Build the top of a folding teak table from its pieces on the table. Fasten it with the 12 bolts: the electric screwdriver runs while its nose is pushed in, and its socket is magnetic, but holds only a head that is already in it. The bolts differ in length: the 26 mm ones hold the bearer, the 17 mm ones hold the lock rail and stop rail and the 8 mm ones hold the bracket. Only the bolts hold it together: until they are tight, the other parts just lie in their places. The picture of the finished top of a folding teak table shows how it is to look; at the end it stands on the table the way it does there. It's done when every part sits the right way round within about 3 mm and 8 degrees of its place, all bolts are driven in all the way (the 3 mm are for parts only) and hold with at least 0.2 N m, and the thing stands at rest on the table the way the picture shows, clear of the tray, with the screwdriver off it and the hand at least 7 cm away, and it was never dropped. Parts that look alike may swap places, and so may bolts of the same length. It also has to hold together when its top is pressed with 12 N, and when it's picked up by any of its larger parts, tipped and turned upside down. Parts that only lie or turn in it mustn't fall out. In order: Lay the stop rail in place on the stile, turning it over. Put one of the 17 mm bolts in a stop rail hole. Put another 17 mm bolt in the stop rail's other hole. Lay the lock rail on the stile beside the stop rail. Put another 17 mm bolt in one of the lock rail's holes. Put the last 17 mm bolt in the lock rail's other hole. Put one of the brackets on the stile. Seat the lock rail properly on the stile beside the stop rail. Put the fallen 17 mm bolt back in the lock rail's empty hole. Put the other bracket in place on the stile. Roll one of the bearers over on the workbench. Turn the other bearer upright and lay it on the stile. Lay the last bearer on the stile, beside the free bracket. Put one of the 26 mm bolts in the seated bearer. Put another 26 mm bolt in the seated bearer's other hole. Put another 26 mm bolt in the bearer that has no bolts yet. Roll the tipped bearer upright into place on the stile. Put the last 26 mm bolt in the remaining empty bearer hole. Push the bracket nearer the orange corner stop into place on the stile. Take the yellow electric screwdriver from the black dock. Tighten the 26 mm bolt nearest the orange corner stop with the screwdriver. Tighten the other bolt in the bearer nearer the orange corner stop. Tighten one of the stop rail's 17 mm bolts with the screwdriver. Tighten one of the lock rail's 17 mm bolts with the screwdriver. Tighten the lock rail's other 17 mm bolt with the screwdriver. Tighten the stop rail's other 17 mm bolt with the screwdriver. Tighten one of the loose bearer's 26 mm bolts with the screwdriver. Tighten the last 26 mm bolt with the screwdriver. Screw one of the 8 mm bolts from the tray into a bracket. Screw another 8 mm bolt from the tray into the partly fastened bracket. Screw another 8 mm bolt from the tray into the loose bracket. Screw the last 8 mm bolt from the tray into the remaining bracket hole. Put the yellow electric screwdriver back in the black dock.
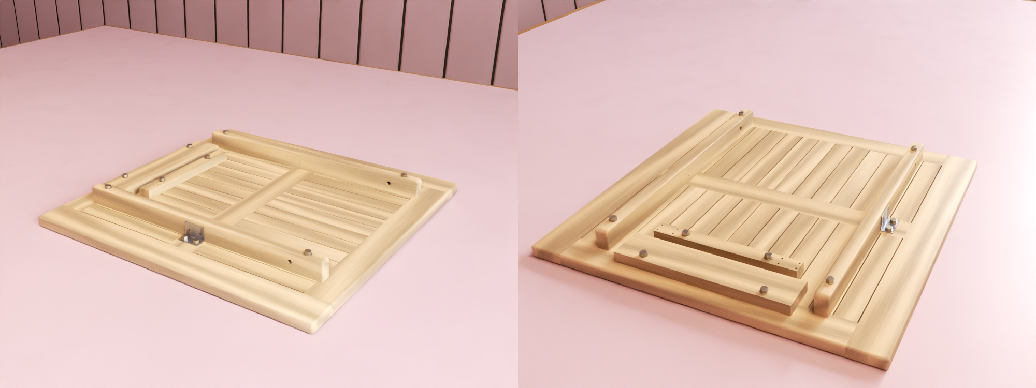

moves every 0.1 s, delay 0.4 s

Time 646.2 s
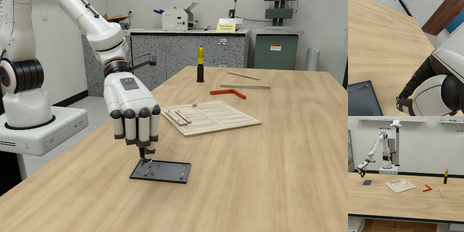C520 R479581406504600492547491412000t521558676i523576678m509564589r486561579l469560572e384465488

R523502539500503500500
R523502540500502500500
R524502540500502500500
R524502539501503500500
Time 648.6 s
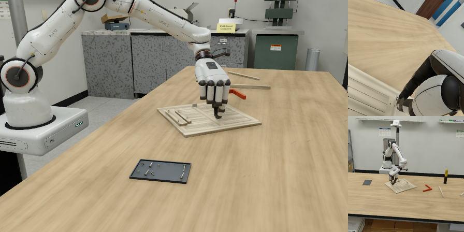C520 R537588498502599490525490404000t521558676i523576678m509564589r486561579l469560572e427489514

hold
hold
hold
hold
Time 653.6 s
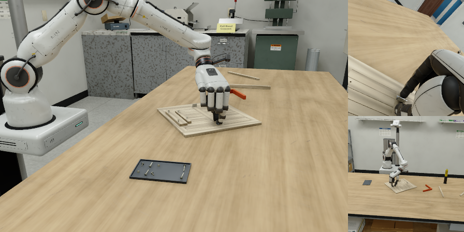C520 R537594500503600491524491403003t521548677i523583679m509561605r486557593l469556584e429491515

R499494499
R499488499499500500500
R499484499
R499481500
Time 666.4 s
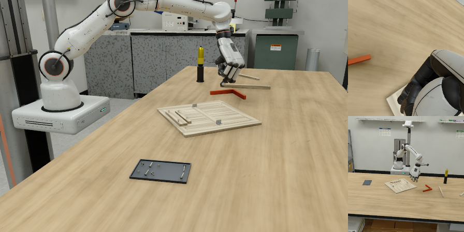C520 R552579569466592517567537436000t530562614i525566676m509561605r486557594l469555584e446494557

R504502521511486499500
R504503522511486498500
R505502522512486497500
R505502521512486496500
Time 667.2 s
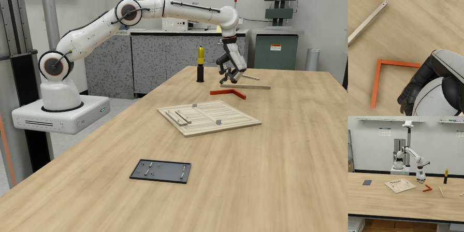C520 R555582590454585525586550489000t530562614i525566676m509561605r486557594l469555584e453503556

R508502520510488490500
R508501520510489489500
R509502519510490489500
R509502519509490488500
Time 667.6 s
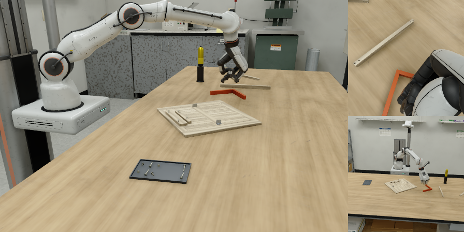C520 R559583600456585528590541515000t530562614i525566676m509561605r486557594l469555584e455506556

R510502519509491487500
R511502520509491486500
R512502519508492485500
R513502519507493484500
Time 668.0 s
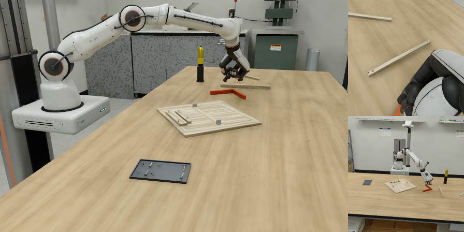C520 R563584609464588532590524536000t530562614i525566676m509561605r486557594l469555584e456508556

R513502518506495483500
R514504517505496482500
R515503516504497482500
R516503515503498482500
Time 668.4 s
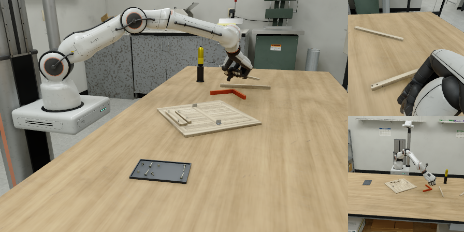C520 R570585618478590537586501551000t530562614i525566676m509561605r486557594l469555584e457510557

R516503514502499482500
R517504514501500481500
R518505514499501481500
R517505513498502482500
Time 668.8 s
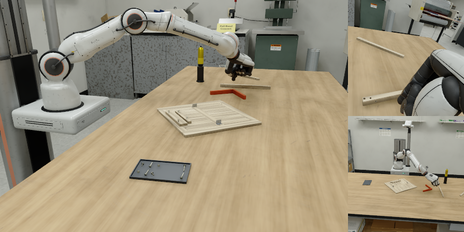C520 R578587626498591541579476557000t530562614i525566676m509561605r486557594l469555584e457511559

R515504510498503485500
R512504507498503488500
R508502505498503491500
R504501502498502494500
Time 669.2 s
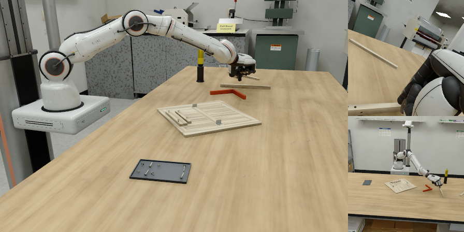C520 R587589633523589540569456558000t530562614i525566676m509561605r486557594l469555584e458513562

R501500500
hold
hold
hold
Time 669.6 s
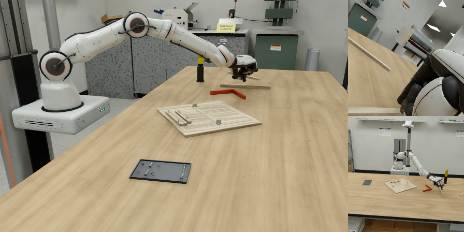C520 R593590635538585536563448557000t530562614i525566676m509561605r486557594l469555584e458515565

hold
hold
hold
hold
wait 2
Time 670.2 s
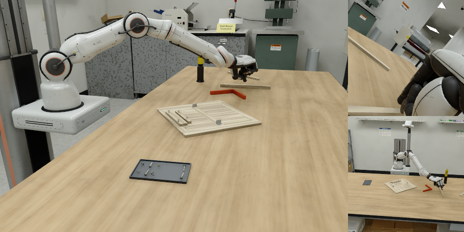C520 R593590635539585535563447557000t530562614i525566676m509561605r486557594l469555584e458515565

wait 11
R499501498
R499504496
R499507495
R498507495
hold
hold
R499499499
hold
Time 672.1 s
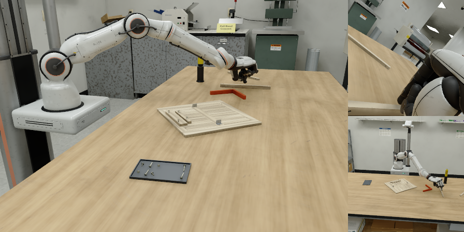C520 R594592634539585535563448557000t530562614i525566676m509561605r486557594l469555584e458516565

hold
Ri500502501
hold
R499500499i500502501
R499503499
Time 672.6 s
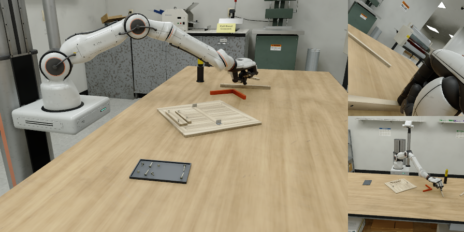C520 R593594633539585535563447557000t530562614i525566676m509561605r486557594l469555584e458516564

R499503500
R499502500i499501500
hold
R499501499
R499501501
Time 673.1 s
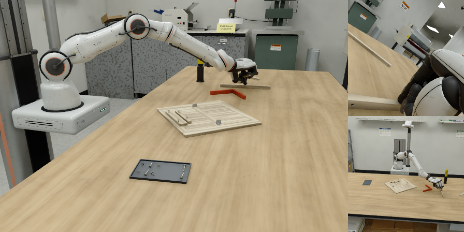C520 R593594633539585535563447557000t530562614i525568677m509561605r486557594l469555584e458517564

R500500503i499503501
R500501505
R500501505
R500501505
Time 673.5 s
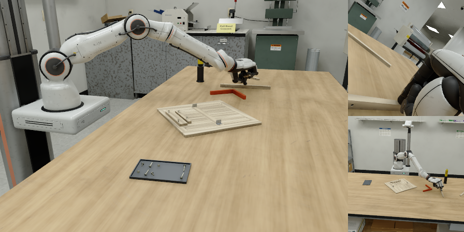C520 R594594633539585536563447557000t530562614i525567676m509561605r486557594l469555584e459517565

R501501504
R501501504i500499500
R500501504i500498499
R500501504
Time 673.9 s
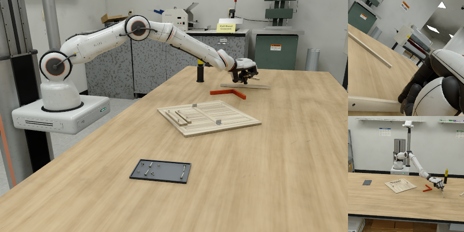C520 R594594635539585535563447557000t530562614i524570678m509561605r486557594l469555584e459518565

R500501504
R500500503i501495498
hold
R499499499
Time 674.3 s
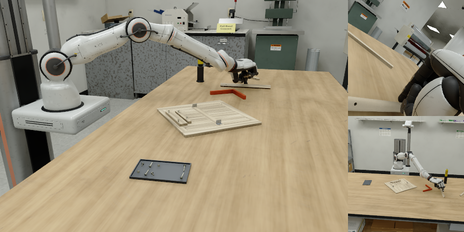C520 R595595638539585535563448557000t530562614i524570677m509561605r486557594l469555584e459520566

Ri500497500
Ri499501501
hold
R499498500i500499500
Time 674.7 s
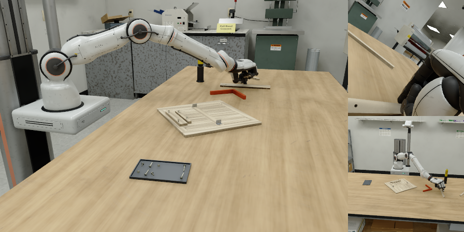C520 R595596639539585535563448557000t530562614i525567676m509561605r486557594l469555584e460521567

R500496503i500501500
R500491504
R500483504
R500479502
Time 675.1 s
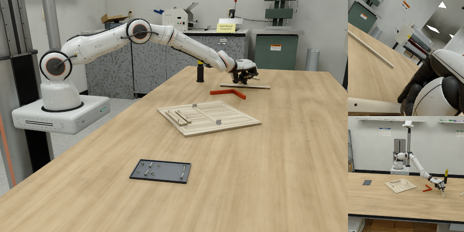C520 R595596639539585535563447557000t530562614i524567677m509561605r486557594l469555584e460521567

R499488501i500502501
hold
hold
Ri499502501
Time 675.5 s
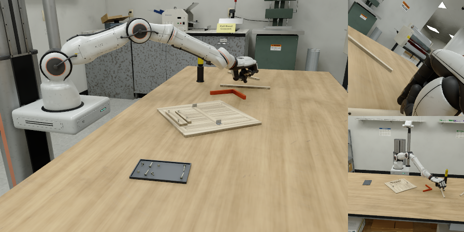C520 R596591640539585536563447557000t530562614i525565676m509561605r486557594l469555584e459521568

hold
hold
hold
hold
hold
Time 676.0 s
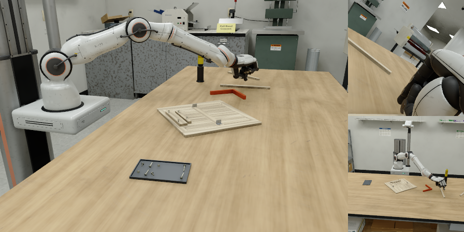C520 R596590641539585535563448557000t530562614i525567677m509561605r486557594l469555584e459520568

hold
R498497498
R496495492501500499500
R495493488
R496495491
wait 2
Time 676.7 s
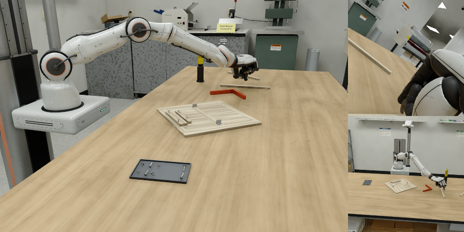C520 R596590640539585535563448557000t530562614i524568677m509561605r486557594l469555584e459519568

hold
R499498499
hold
hold
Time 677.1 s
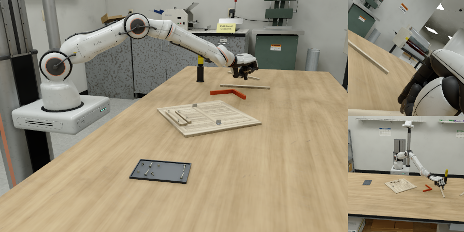C520 R595589637540584536562446557000t530562614i524568677m509561605r486557594l469555584e458516566

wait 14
R498501499
R497504499
R497506498
R498507498
R498504499
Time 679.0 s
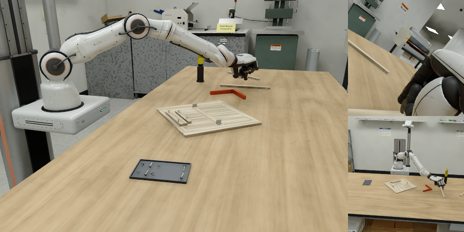C520 R595589637539585536562447557000t530562614i524568677m509561605r486557594l469555584e458516566

hold
hold
R499499499
R499499499
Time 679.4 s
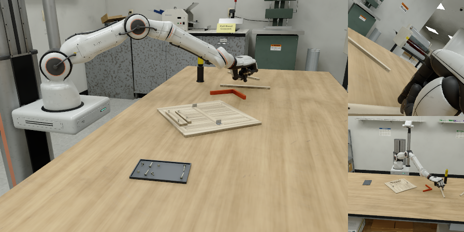C520 R594592637540584536562447557000t530562614i524568677m509561605r486557594l469555584e458517566

hold
R499499499
R499502499
R499504499
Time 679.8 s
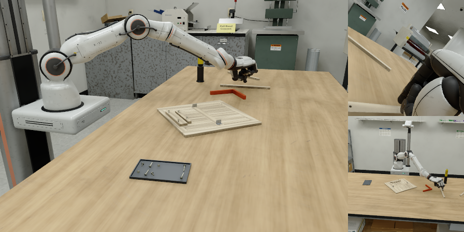C520 R594592637540584536562447557000t530562614i524568677m509561605r486557594l469555584e458517566

hold
R498500500
R498500500
R499501501
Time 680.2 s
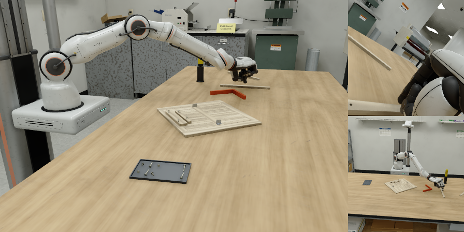C520 R594593637539585536562447557000t530562614i524568677m509561605r486557594l469555584e458517566

R500501503
R500500505
R501500505
R501500505
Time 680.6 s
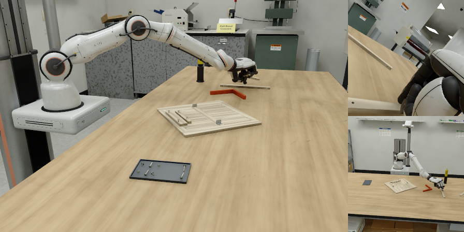C520 R594594637540584536562446557000t530562614i524568677m509561605r486557594l469555584e459518566

R501501504
R501502504
R501503504
R500503505
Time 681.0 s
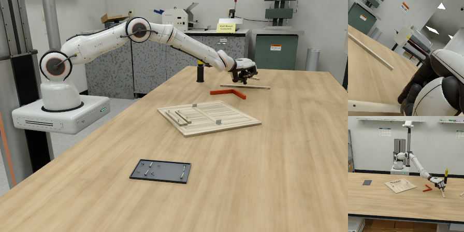C520 R595595639539585536562447557000t530562614i524568677m509561605r486557594l469555584e459520567

R500502505
R500503504
R500504504
R500502503
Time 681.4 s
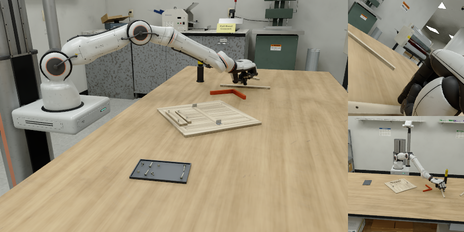C520 R595597641539585536563447557000t530562614i524568677m509561605r486557594l469555584e460523568

Ri500498500
R499500500i500500501
hold
hold
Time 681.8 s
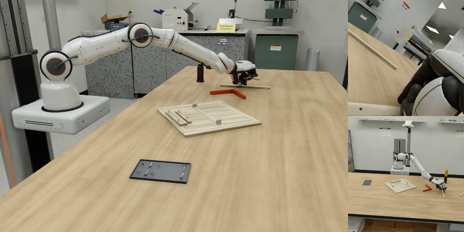C520 R596599643539585536563447557000t530562614i524568677m509561605r486557594l469555584e460525569

hold
Ri500502501
R499499501
R500497503i500501500
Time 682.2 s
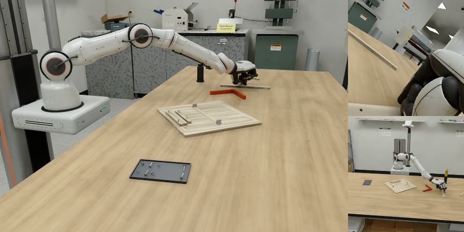C520 R596599643540584536562446557000t530562614i525568677m509561605r486557594l469555584e461526569

R500490504i500499500
R500481502
R500475500i500499500
R499475500
R499476500
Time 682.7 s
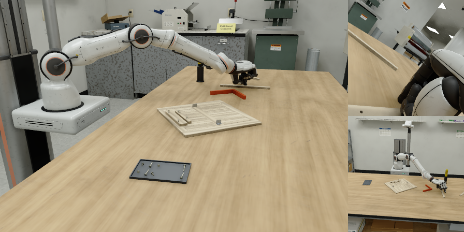C520 R596598644539585536563447557000t530562614i525568677m509561605r486557594l469555584e461526570

R499477501
R499483500
Ri500501500
hold
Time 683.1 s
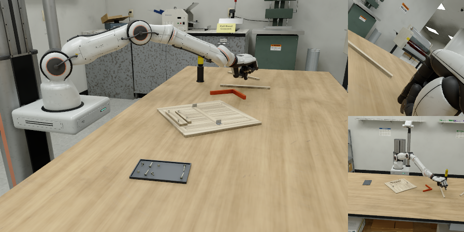C520 R597589645540584536562447557000t530562614i525568677m509561605r486557594l469555584e459523570

hold
Ri499502501
hold
hold
